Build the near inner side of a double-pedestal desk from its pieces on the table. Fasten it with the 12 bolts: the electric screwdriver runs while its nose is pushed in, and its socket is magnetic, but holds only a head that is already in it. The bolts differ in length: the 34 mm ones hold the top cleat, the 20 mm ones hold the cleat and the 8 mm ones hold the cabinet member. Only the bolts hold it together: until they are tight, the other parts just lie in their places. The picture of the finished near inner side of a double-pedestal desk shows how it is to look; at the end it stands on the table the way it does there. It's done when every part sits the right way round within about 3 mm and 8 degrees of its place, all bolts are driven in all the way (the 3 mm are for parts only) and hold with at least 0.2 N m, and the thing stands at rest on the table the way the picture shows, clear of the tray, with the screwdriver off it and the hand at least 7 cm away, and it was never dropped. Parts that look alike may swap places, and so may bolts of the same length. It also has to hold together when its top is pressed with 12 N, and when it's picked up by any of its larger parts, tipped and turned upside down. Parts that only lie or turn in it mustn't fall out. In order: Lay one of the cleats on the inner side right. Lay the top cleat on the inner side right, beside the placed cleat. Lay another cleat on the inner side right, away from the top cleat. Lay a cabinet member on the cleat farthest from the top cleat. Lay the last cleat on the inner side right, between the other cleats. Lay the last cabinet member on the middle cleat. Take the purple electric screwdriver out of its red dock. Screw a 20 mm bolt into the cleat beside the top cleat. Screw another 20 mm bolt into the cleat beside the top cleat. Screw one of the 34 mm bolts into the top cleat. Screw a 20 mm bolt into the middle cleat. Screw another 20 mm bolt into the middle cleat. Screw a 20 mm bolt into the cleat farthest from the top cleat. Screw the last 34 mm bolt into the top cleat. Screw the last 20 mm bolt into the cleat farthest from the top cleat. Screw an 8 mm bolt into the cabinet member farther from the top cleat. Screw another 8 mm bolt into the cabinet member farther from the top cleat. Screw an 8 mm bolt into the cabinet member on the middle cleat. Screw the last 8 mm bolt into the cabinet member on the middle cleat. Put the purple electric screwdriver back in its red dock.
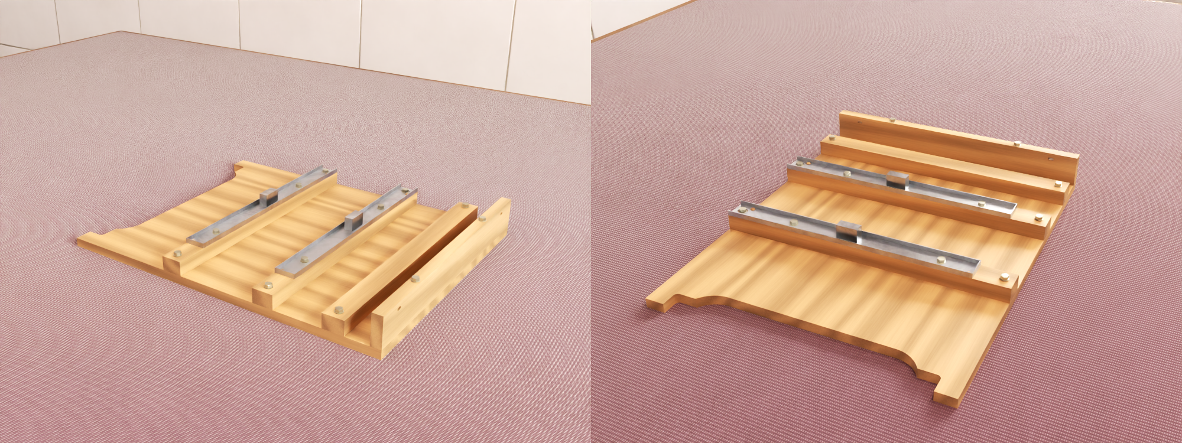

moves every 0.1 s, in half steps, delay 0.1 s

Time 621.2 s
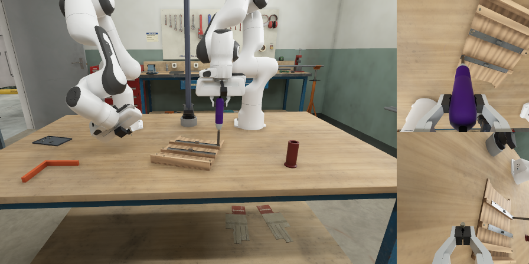C520 R432584482542565563583444502002e388456519 L526557484499600500400499496033e566444578

R548500486524522515500 L501510502
R547500488527522516500
R547498488525520517500
R547498488525520517500
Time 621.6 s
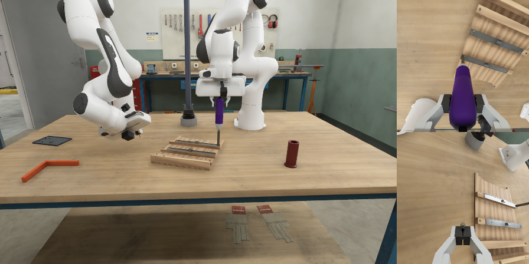C520 R442584479545558567588457478002e389460513 L526557484499600500400499496033e566444577

R549500488525520517500
R551502487527518516500
R552500486527518518500
R551500487527518518500
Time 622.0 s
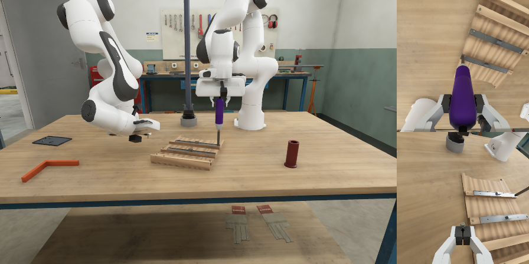C520 R454584476548550572588477457002e392466506 L526557484499600500400499496033e566444577

R548500486525518519500
R548500486527516518500
R549498488527516518500
R549498490528516520500
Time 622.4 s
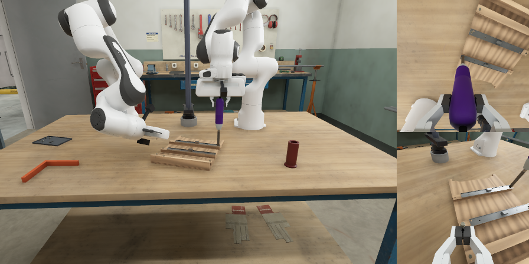C520 R464584473550543575583500444002e396472500 L526557484499600500400499496033e566444577

R551496489528514520500
R547496488525512519500
R538498489522512516500
R529498492517510511500
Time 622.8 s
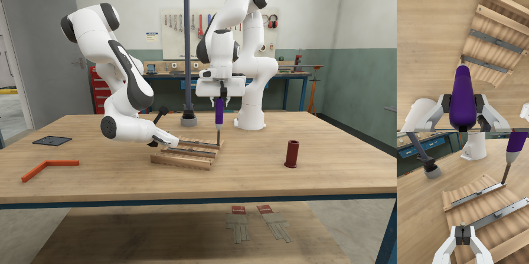C520 R473583471552536578576522439002e399476497 L526557484499600500400499496033e566444577

R520498495511506507500
R512498498506502504500
R504500499
hold
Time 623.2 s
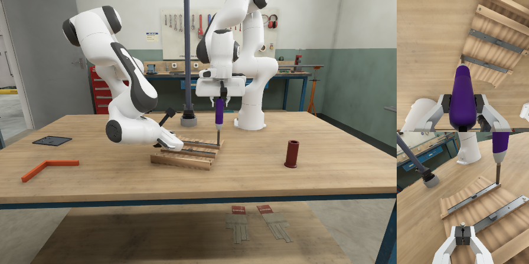C520 R478583470553533578572532438002e401479495 L526557484499600500400499496033e566444577

hold
hold
hold
hold
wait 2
